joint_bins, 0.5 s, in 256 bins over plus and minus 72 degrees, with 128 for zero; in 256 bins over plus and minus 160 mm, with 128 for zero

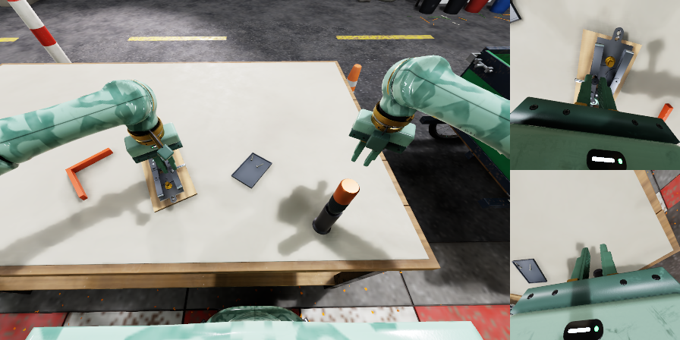R joints 76 53 -67 106 117 -119 119, 492 -276 120, 0 0 -100, -49 -87 0, 20. L joints 81 47 -81 101 109 -106 -65, 505 232 76, 0 0 -100, -46 89 0, 13. Torso joints 260. Base. Camera 172 -1 524, 58 -1 -81, -1 -100 0

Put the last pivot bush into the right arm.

128 128 128 128 128 128 128 46 128 127 128 127 127 128 128 1 128 128 128 128
